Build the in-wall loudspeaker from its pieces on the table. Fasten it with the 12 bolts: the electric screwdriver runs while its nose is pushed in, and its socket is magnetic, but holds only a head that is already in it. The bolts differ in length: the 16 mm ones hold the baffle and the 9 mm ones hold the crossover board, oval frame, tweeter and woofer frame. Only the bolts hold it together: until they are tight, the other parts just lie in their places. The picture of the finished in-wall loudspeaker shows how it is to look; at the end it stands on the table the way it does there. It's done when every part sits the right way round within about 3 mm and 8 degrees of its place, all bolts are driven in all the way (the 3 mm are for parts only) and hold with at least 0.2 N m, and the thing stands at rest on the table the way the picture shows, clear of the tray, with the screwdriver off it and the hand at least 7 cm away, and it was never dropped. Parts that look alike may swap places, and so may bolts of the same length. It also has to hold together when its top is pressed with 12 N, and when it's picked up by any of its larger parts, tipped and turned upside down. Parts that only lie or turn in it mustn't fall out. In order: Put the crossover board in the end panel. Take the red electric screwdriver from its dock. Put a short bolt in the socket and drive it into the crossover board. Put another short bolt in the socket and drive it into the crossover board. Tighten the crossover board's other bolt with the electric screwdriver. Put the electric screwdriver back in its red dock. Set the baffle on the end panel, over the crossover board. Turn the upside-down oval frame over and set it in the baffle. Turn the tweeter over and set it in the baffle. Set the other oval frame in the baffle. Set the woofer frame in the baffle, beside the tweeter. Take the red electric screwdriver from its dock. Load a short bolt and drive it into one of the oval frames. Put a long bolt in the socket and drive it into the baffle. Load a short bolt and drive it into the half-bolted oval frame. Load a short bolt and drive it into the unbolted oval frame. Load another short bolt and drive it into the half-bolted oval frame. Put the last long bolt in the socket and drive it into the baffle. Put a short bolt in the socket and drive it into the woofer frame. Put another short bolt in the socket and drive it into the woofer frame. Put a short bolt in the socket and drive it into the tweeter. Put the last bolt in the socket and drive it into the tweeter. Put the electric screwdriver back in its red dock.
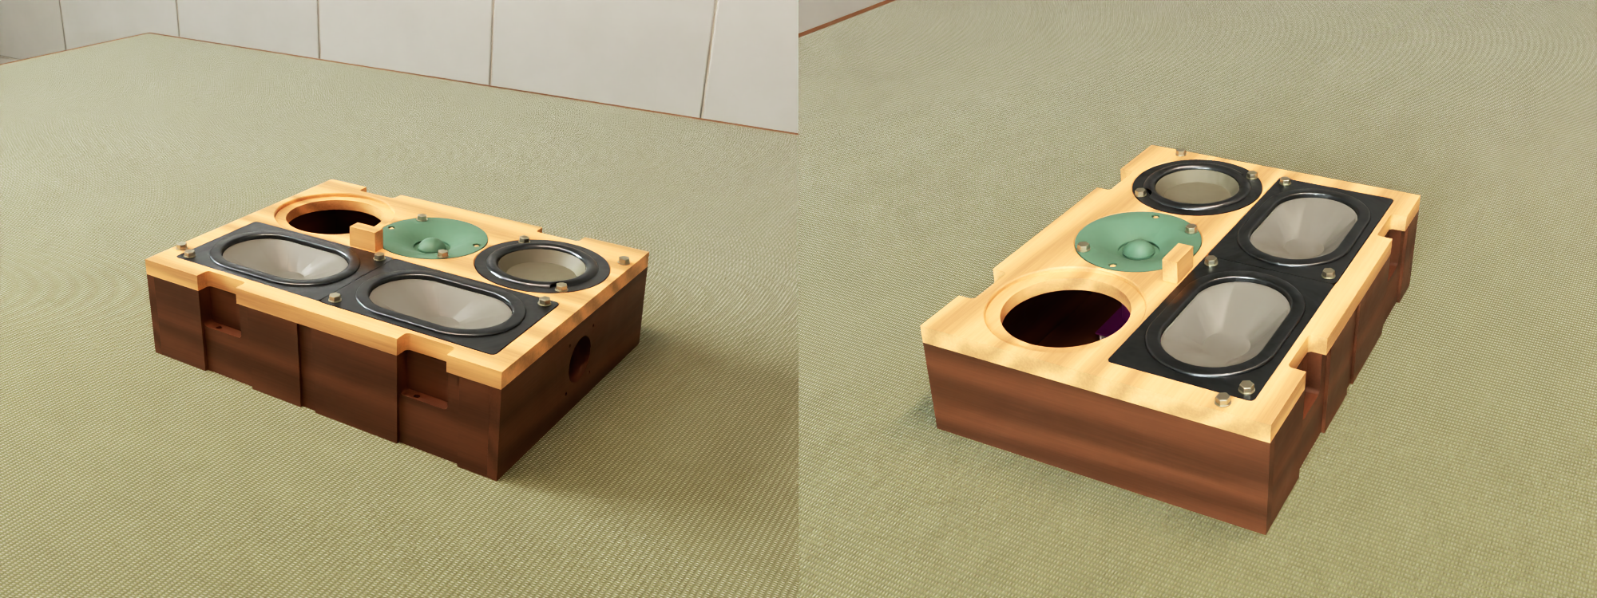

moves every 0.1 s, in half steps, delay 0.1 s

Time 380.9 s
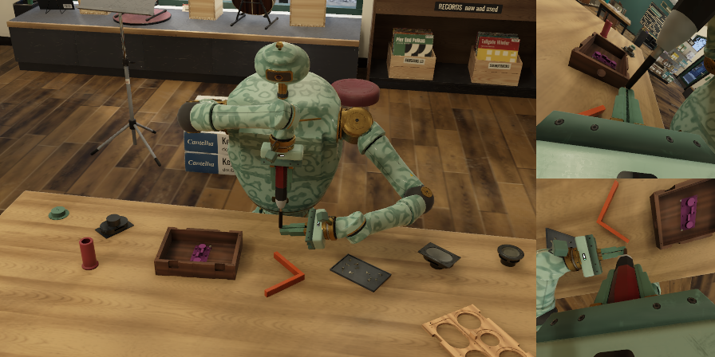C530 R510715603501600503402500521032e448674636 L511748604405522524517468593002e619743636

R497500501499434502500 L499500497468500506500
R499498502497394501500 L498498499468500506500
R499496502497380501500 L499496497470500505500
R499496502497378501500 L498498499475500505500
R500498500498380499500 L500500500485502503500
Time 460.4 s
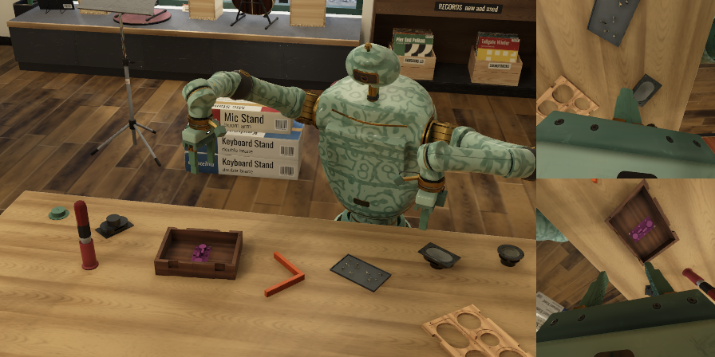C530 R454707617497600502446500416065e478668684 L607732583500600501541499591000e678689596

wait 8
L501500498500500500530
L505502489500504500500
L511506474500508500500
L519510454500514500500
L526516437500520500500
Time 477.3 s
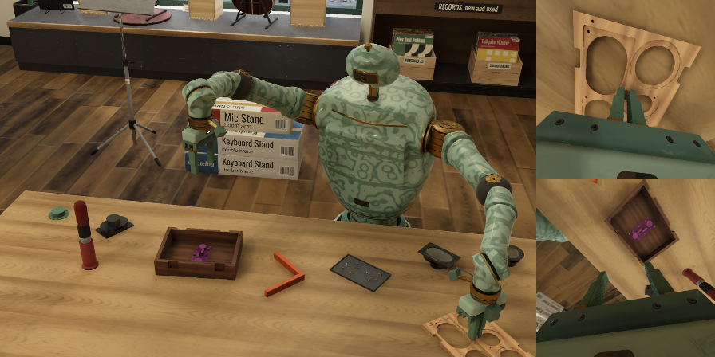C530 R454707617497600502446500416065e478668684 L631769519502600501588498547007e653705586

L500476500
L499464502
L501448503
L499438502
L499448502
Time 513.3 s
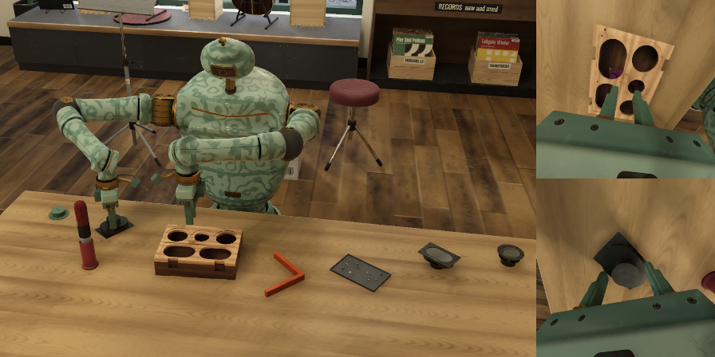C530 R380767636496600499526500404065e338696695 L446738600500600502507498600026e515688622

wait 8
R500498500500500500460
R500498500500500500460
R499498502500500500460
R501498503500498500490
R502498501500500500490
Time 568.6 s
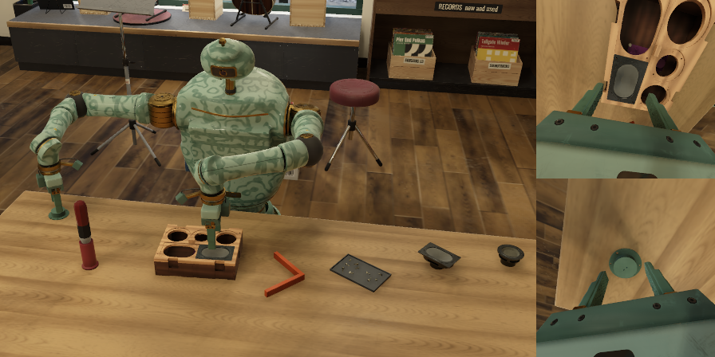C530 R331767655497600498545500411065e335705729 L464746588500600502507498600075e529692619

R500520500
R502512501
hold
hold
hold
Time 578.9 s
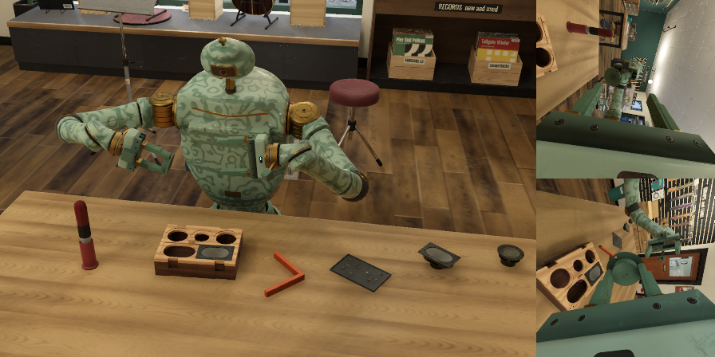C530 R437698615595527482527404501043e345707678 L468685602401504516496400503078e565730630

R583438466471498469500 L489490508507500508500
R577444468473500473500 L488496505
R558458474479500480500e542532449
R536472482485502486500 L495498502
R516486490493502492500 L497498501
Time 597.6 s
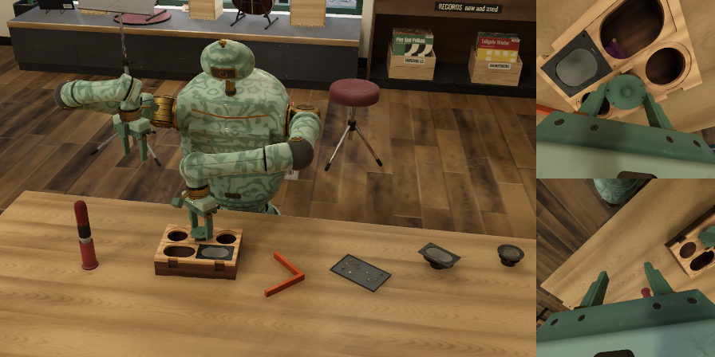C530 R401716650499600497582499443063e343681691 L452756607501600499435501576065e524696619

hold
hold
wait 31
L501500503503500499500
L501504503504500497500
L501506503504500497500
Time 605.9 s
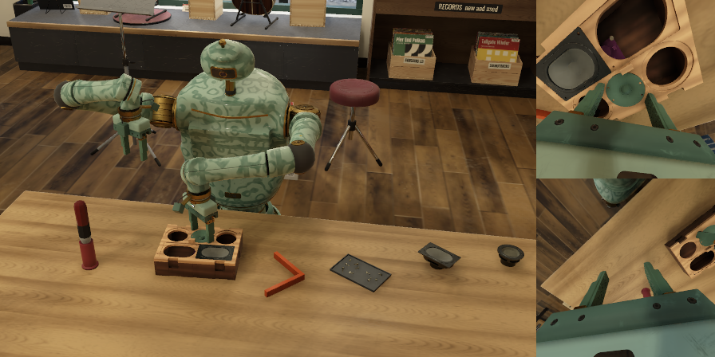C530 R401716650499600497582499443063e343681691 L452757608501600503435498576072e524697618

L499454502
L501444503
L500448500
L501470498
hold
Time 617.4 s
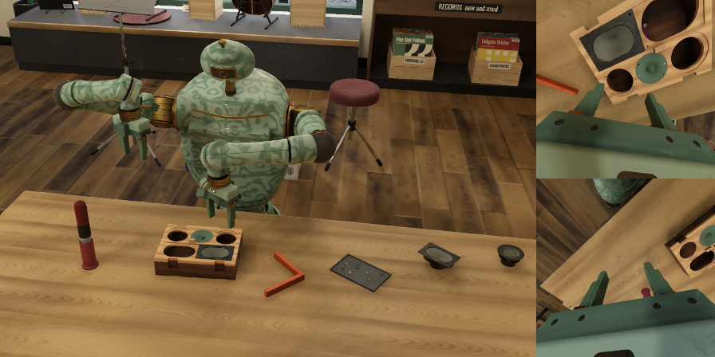C530 R401716650499600497582499443063e343681691 L469744606500600503423499564080e541689620

L605504493498472499500
L607502492499470497500
L609502493501470498500
L610502491501470498500
L609500493501472498500
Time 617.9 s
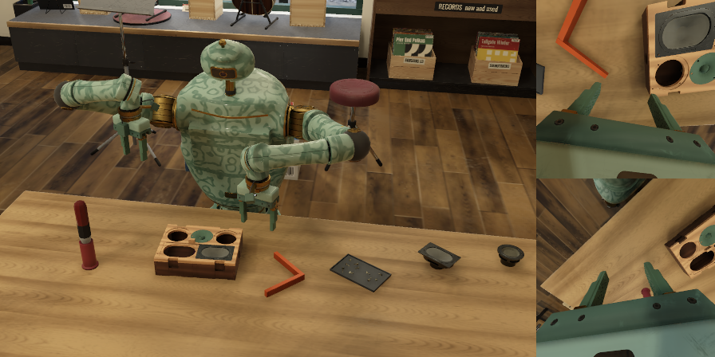C530 R401716650499600497582499443063e343681691 L496745603500600502409499542083e566691627

L609498493499472497500
L607498492498470499500
L606500491498470499500
L607500490501470498500
L607500490501472498500
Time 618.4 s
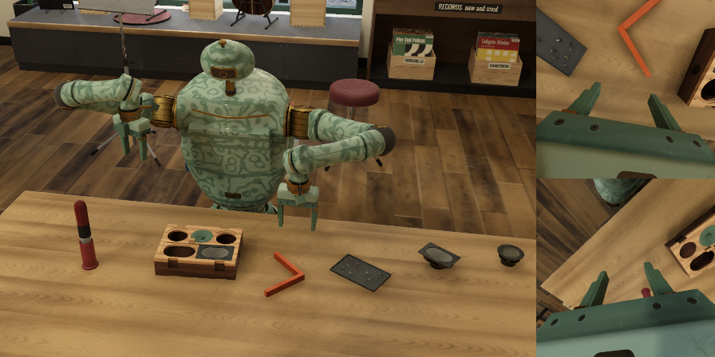C530 R401716650499600497582499443063e343681691 L524745600499600501401499517083e586693640

L606502491499472497500
L606502491498472499500
L606502491498470499500
L603504492501470498500
L603504492501470498500
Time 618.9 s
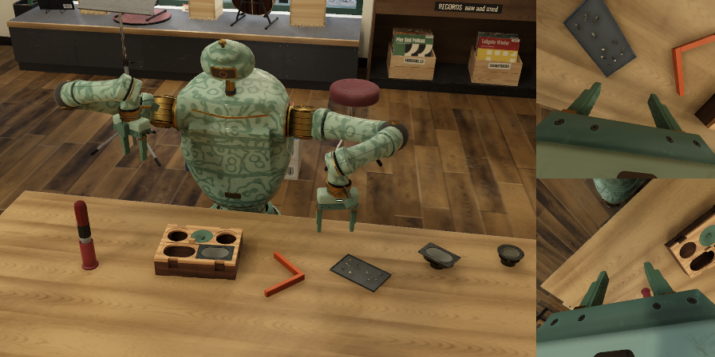C530 R401716650499600497582499443063e343681691 L552746597499600500400499491083e598697654

L603504492500472500500
L605502493498472499500
L606502491499470497500
L607502490499470497500
L609504489498472499500
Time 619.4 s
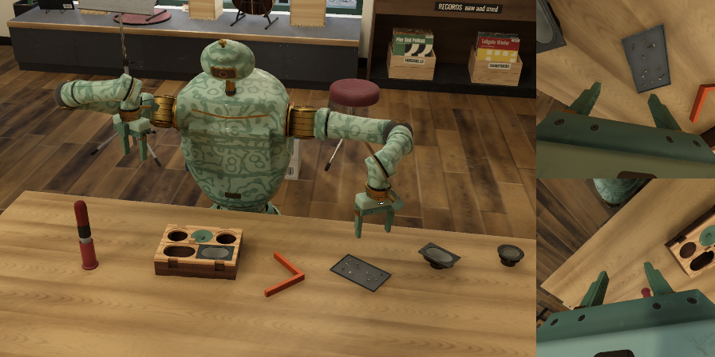C530 R401716650499600497582499443063e343681691 L582747594499600500407499462083e603701664

L609504489498472499500
L607502490499472497500
L605502489499470497500
L606502487498470499500
L596504489498474499500e488488476
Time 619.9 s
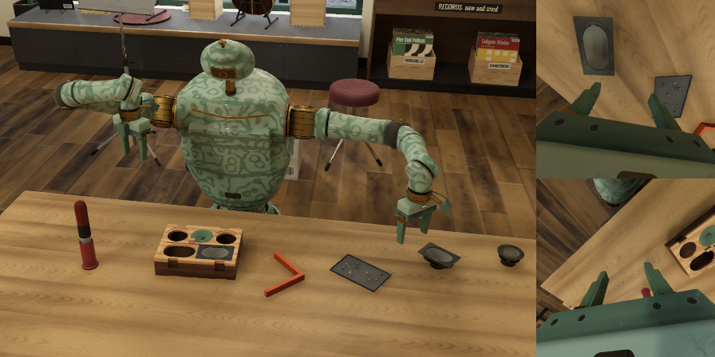C530 R401716650499600497582499443063e343681691 L610748591499600499420499440083e603701664

L581506492501478498500
L554506496499486497500
L529510497499492497500
L513508497
L505504498
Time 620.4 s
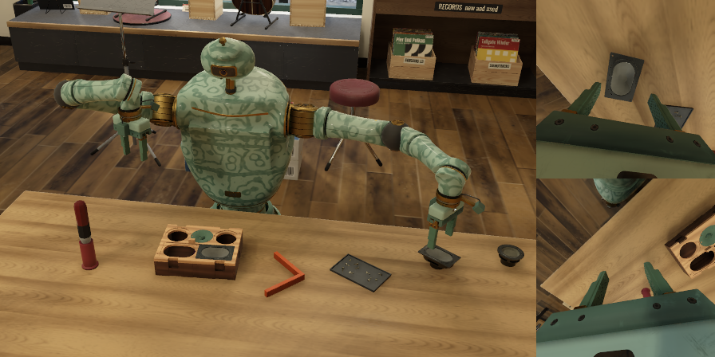C530 R401716650499600497582500443063e343680691 L625750590499600499429499429083e601700659

hold
L500500500
hold
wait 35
L499502502
L498512504
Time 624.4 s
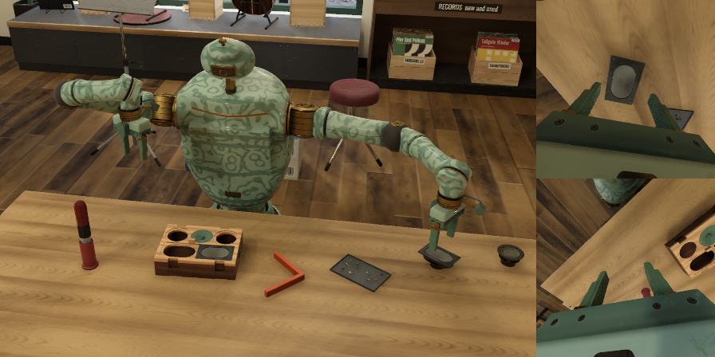C530 R401716650499600497582499443063e343680691 L626751590500600499430499429083e601700659

L499526506
L503542508
L503548511
L503542508
L500528504
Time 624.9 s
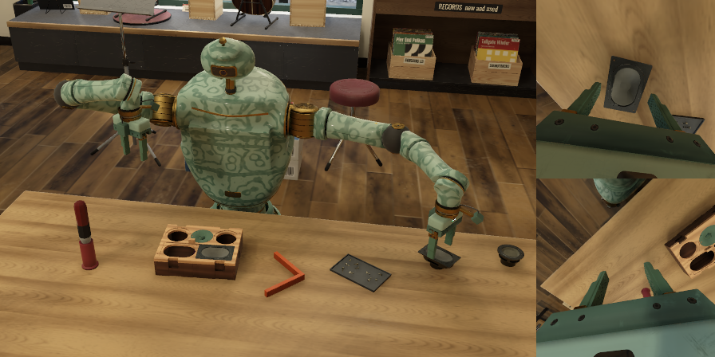C530 R401716650499600497582499443063e343680691 L626760591500600499430499429083e602702661

L501516503
L502508501
hold
L500500500
hold
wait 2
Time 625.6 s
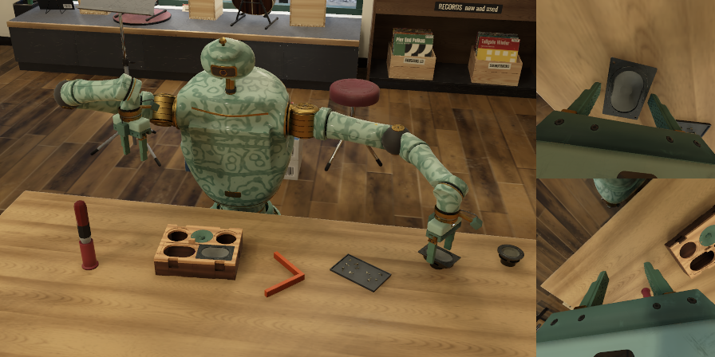C530 R401716650499600497582499443063e343680691 L626764592500600499430499429083e602704661

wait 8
L499498502502500501460
L499498502502500501460
L500500500500500500460
L500500500500500500490
L500500500499500502490
L500500500499500502490
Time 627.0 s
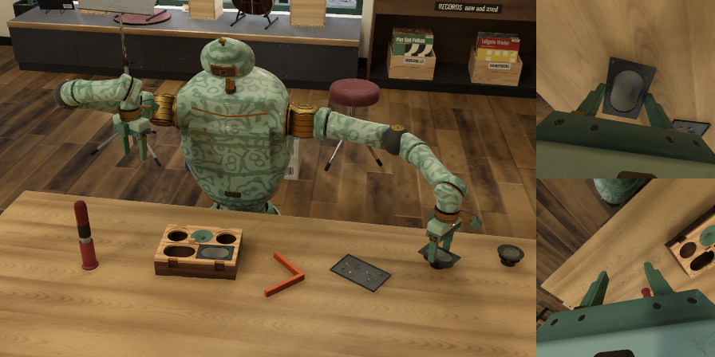C530 R401716650499600497582499443063e343680691 L626764592499600500430499429068e601704660

hold
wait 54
R500498500 L500494500
R502494501 L500488500
R502488501501504498500 L496474503498502499500
R504484500500510496500 L491458504498504499500
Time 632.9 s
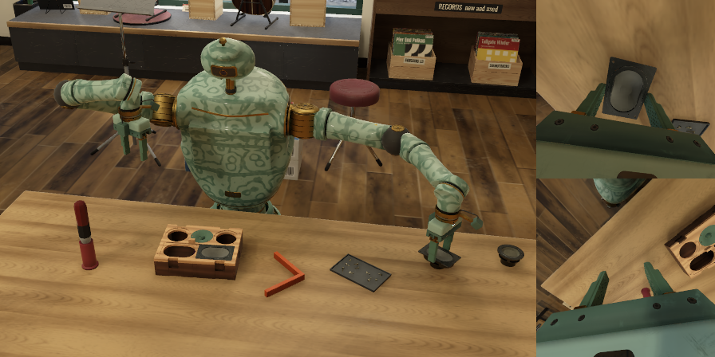C530 R401715650499600497582500443063e343680691 L626763591499600500430499429068e602703661

R516484495504524488500 L475448505500510500500
R529486488508540480500 L456446507500518500500
R539488482514556473500 L435446509500528500500
R546490481520566470537 L418446514500534500500
R550490481525570468500 L411446515502536501500
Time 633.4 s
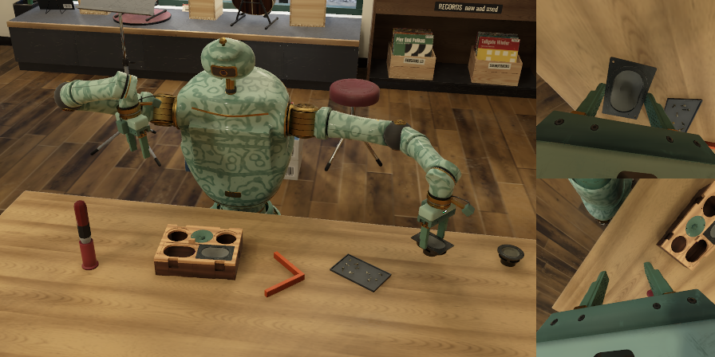C530 R407712647512599502563494423063e344681688 L617751593499600499421499438068e604701665

R551490479530570468500 L411448515502536501500
R550488476533568470500 L414448514501536503500
R551488475539566473500 L416446515499536502500
R550488476543564473500e506522479 L416442515500536500500
R550490476545562474500 L413442516500536500500
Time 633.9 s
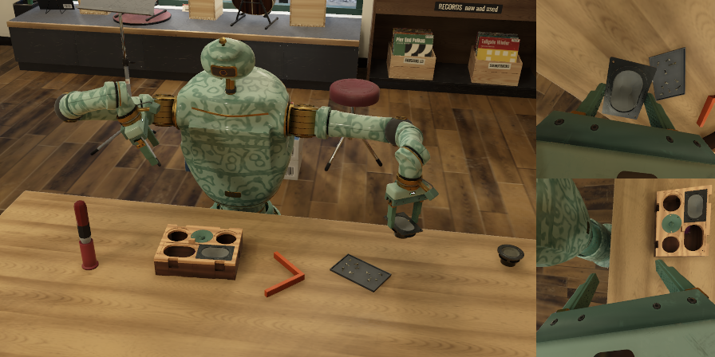C530 R419709641541590512506511401100e346688680 L595738597499600499406499466068e605700668

R548488477549558474500 L411442515502536501500
R548488477553556476500 L411446515502538501500
R549488475559552476500 L410448512502538501500
R550486476561550477500e508524480 L411446515499536502500
R548486477563546478500 L411446515499536502500e479466471
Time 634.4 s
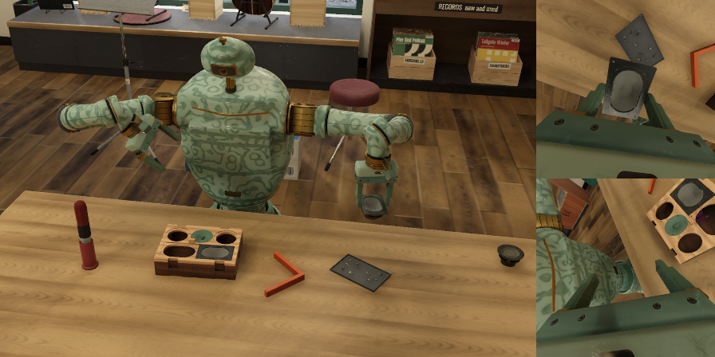C530 R432707635568570522466557425100e348694674 L572724601499600500400499499068e602694663

R548484477566542480500 L414446514500536500500
R546484476569538479500 L414444514500536500500
R544488475573534481500 L415448512500536500500
R543486473574528482500 L413448512500538500500
R544482475574524482500 L414446514500538500500
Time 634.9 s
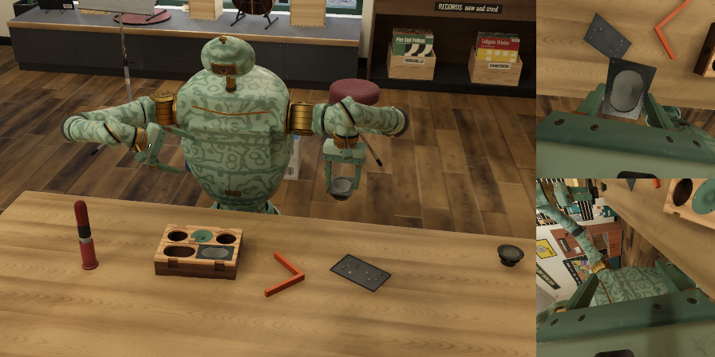C530 R444703629587541528462591487100e351700669 L550711604499600500405499530068e595685654

R543482477576520483500 L413444516500536500500
R542482475576516483500 L414444514499536502500
R541482472579510482500 L415444512499536502500
R542484475579504482500 L414444514500536500500
R543484477578500484500e529528470 L414444514500536500500
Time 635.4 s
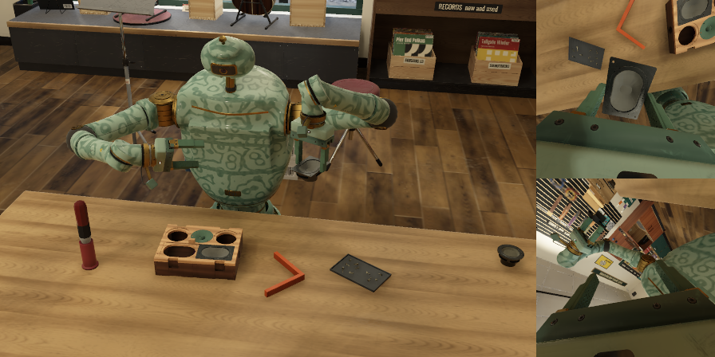C530 R456698623595506529478581555100e357707662 L528698608499600500420499560068e583674645

R543484477578496484500 L414444514500536500500
R541482476578490484500 L414446514499536502500
R539480477576486483500 L412446518499534502500
R537482481569484484500 L414448519500536500500
R538484483557484486500 L416450515500536500500
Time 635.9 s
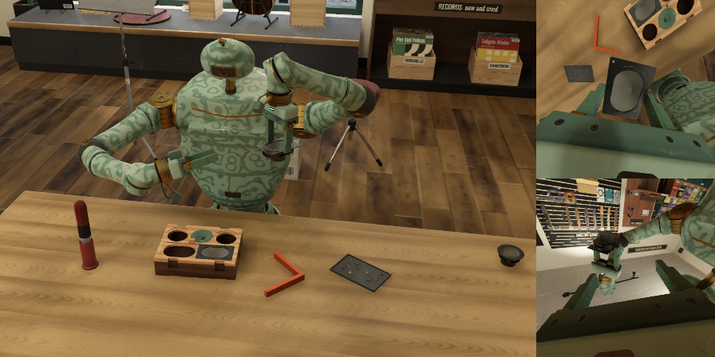C530 R467693617592472527481528594100e367715654 L505684612499600501443499582068e565661640

R539486491539488491500 L419450513499534502500
R536484500519494494500 L426452514499530502500
R526486507508498497500 L440460512499524502500
R517490506 L459472506498516499500
R511494505 L480486503500508500500
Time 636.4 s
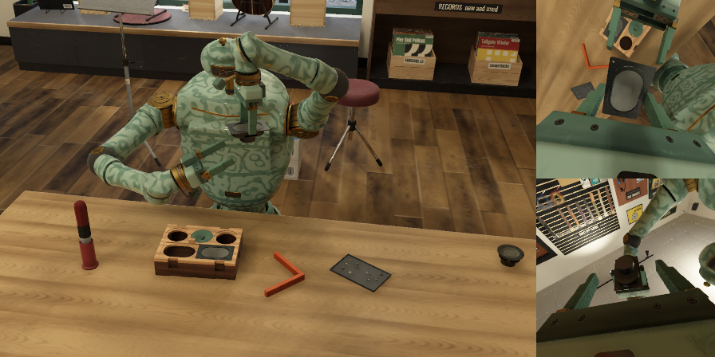C530 R475689614587456524473500596100e375719650 L485672616500600501469499595068e545650641

L495494502
hold
hold
hold
hold
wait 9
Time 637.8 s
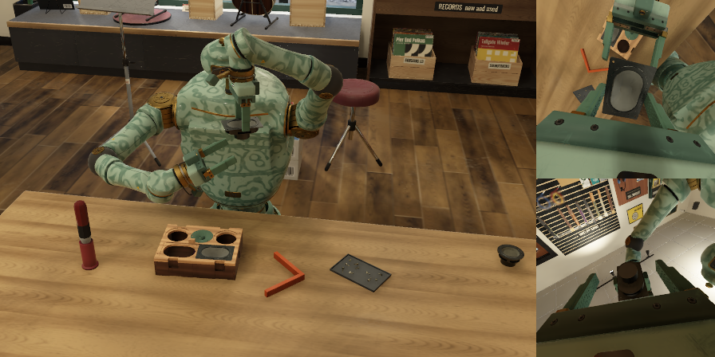C530 R477688615587456524473500596100e375719649 L483671616500600501472499596068e542649642

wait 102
L501496503500492500500
L501496503500482500500
L502496501499464502500
L500498500499446502500
L499498502500432500500
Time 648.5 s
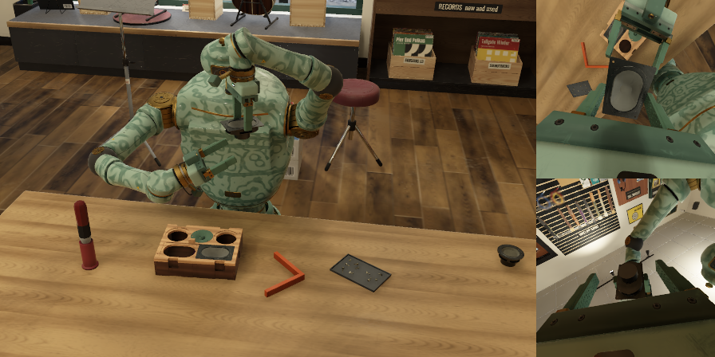C530 R477688615587456524473500596100e375719649 L483671616499600501454499589068e543649641

L499496502500426500500
L500496504500424500500
L501498503500424500500e500498500
L499498502500424500500
L499496502500424500500
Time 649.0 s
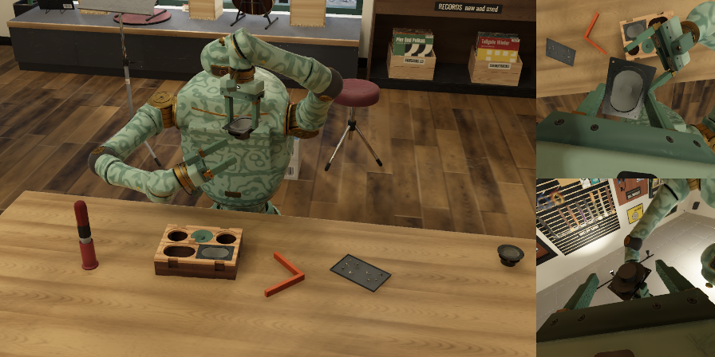C530 R477688615587456524473500596100e375718649 L483671615499600500409499541068e542651640

L499498502500424500500e499500502
L502498501500424500500
L501498503500424500500e501498503
L500496504500424500500e503496504
L499496502500422500500
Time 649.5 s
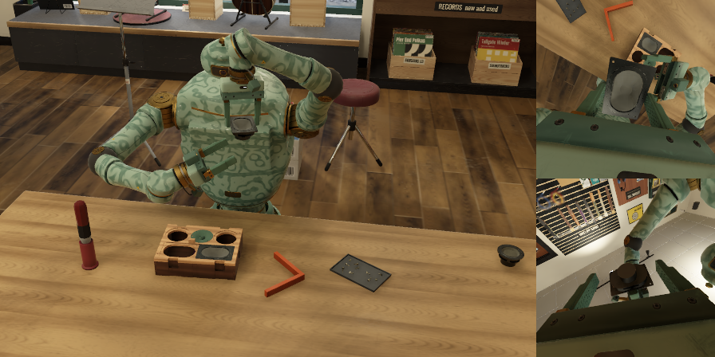C530 R477688615587456524473500596100e375719649 L483671614499600500404499474068e542651640

L499498502500422500500e499500502
L499498502502424501500
L501496503502424501500
L501496503500424500500e501498503
L501498503500424500500
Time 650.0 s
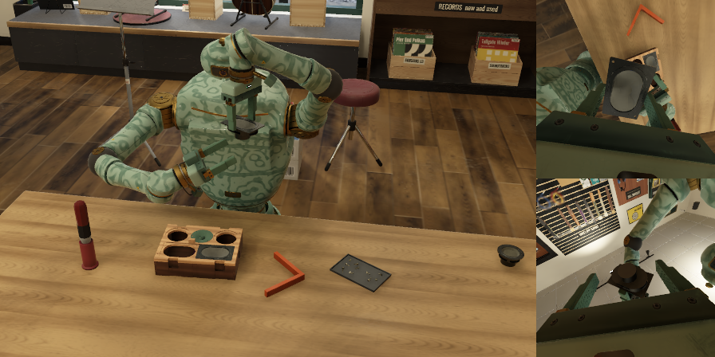C530 R477688615587457524473500596100e375719649 L484671614499600499449499414068e542651640

L499496502500424500500
L499496502502424501500e500498500
L499496502502426501500
L500496504500432500500e501498503
L501498503501450498500
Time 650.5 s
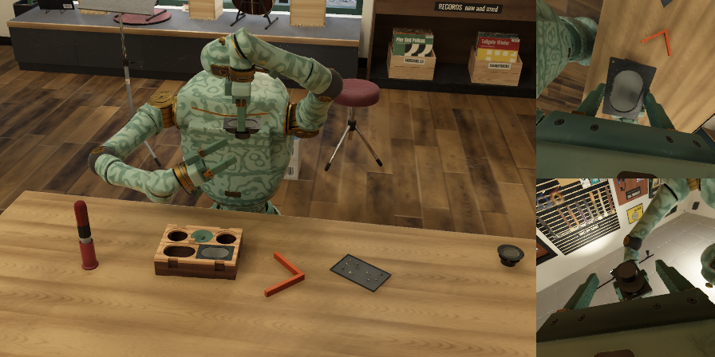C530 R477688615587457524473500596100e375718650 L484670614499600500507500400068e542651640

L502498501501468498500
L501496503500484500500
hold
hold
hold
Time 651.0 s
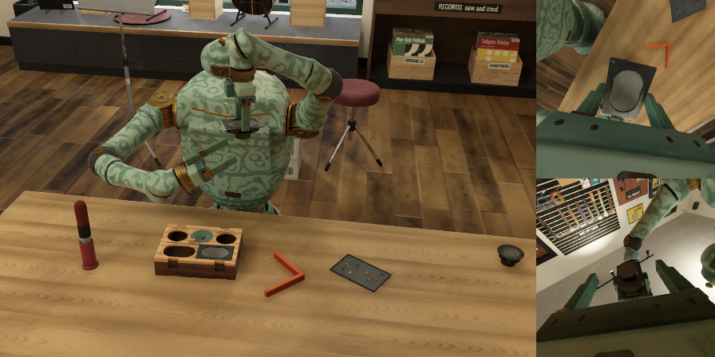C530 R477688615587456524473500596100e375719649 L485671614499600500528500404068e542651640

L499498502
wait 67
R499500502
R497500501
R491502500
R485506499
R476510499498500504500
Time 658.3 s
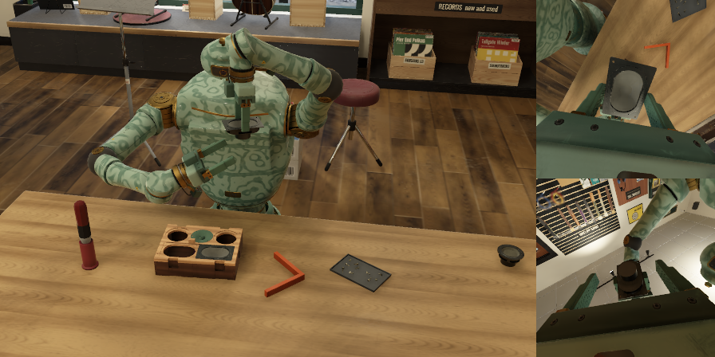C530 R475689615587456524473500596100e374719650 L485671614499600500528500404068e542651640

R470514501496500507500
R464516509494500515500
R458518517493500526500
R451518526491500536500 L497502501
R449522534487500543500e442428538 L490512497500502500500
